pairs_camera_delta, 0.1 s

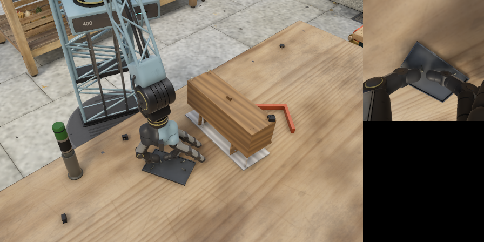R -64 123 1094, 2 70 72, 99 -13 10, 8, tips 0 -17 158, 30 125 157, 0 15 160, -30 125 157. Base. Camera 1638, 0 -71 -71

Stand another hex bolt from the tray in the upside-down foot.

position x=+0 y=+4 z=+4 rotation rx=-0.1 ry=+0.0 rz=+0.0 thumb thumb_x=+0 thumb_y=+0 thumb_z=+0 index index_x=+0 index_y=+0 index_z=+0 middle middle_x=+0 middle_y=+0 middle_z=+0 ring ring_x=+0 ring_y=+0 ring_z=+0 | base forward=+0 left=+0 turn_left=+0.0
